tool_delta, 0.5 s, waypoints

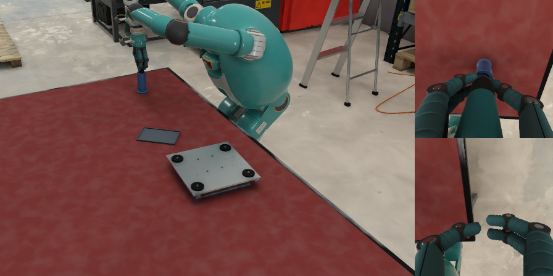R -340 774 2166, 0 100 0, -48 0 87, 8, tips 0 -13 129, 12 12 130, -12 12 130. L -276 786 1906, 2 100 -1, -49 2 87, 22, tips 0 20 145, 12 -18 146, -12 -21 146. Base. Camera 913, 1 52 86, 100 -2 0

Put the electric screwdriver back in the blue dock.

R500500500500500500501t500501500i500499500m500500500 L500500506500500500485t500468483i500522490m500529487 B500500500
